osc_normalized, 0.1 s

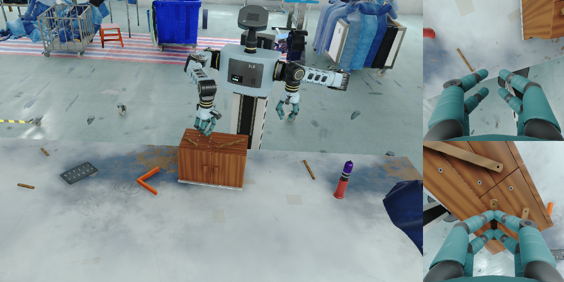R 597 -39 997, 0 0 -100, 92 -39 0, 0, tips 19 -5 130, 19 7 129, -19 6 129, -19 -5 129. L 403 291 1061, 0 0 -100, 0 -100 0, 17, tips 18 17 131, 19 -17 131, -19 -16 131, -19 17 131. Base. Camera 1831 425 1832, -78 -27 -56, -36 93 5

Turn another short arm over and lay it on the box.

[-0.004, 0.005, -0.030, 0.000, 0.000, 0.000, 1.00, 0.000, 0.000, 0.000, 0.000, 0.000, 0.000, 0.000, 0.000, 0.000, 0.000, 0.000, 0.000, 0.000, 0.000, 0.000, 0.000, 0.000, 0.000, 0.69, 0.000, 0.000, 0.000, 0.000, 0.000, 0.000, 0.000, 0.000, 0.000, 0.000, 0.000, 0.000, 0.000, 0.000, 0.000]
